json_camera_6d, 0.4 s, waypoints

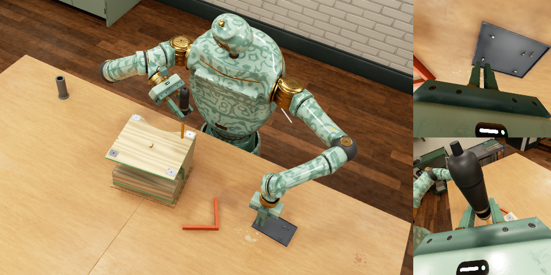R -71 -83 1449, 62 78 -2, -67 52 -53, 31. L 199 309 1627, -13 72 68, 88 41 -25, 10. Camera 1442, 8 -66 -75
{"right": {"position": [-0.071, -0.083, 1.449], "rotation": [0.408, -0.341, -0.847, -0.668, 0.520, -0.532], "gripper": 0.031}, "left": {"position": [0.199, 0.309, 1.627], "rotation": [0.459, -0.567, 0.684, 0.878, 0.406, -0.253], "gripper": 0.010}}

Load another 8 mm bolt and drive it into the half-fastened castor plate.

{"right": {"position": [-0.071, -0.084, 1.449], "rotation": [0.408, -0.342, -0.847, -0.668, 0.520, -0.532], "gripper": 0.022}, "left": {"position": [0.199, 0.313, 1.629], "rotation": [0.412, -0.542, 0.733, 0.899, 0.375, -0.228], "gripper": 0.010}}
